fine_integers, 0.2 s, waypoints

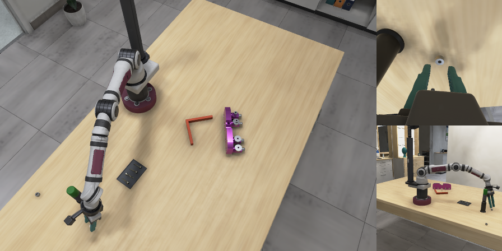R 198 -598 37, -12 -34 -93, 94 -34 0, 31. Camera 629 -577 1158, -25 43 -87, 86 51 0
19822,-59787,3705,23752,16599,-4357,3070

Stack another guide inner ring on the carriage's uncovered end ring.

19725,-59808,3055,23753,16600,-4358,3070
